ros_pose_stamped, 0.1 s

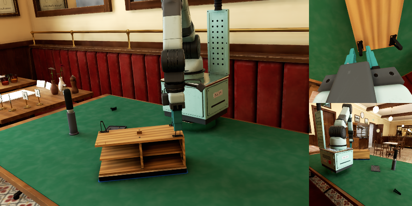R 405 214 178, 0 0 -100, -70 -72 0, 32. Camera 1178 846 573, -69 -66 -30, -67 74 -8
pose: {position: {x: 0.4048, y: 0.2136, z: 0.1783}, orientation: {x: -0.926, y: 0.377, z: 0.002, w: 0.001}}
gripper: {position: 0.0316}

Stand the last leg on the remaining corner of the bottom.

pose: {position: {x: 0.4051, y: 0.2061, z: 0.2095}, orientation: {x: -0.926, y: 0.377, z: 0.002, w: 0.001}}
gripper: {position: 0.0556}
